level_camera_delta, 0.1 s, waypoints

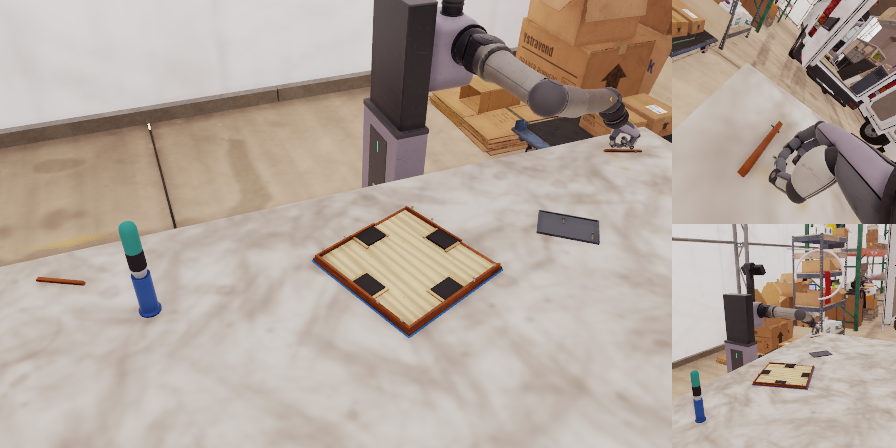R 834 887 1511, -1 99 13, 100 0 2, 0, tips 15 34 90, 16 45 91, 5 37 57, -8 35 51. Base. Camera 914, 0 61 79, 100 0 0

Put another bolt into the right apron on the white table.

R499499499500500500501t500502499i500499499m500500500r500500500
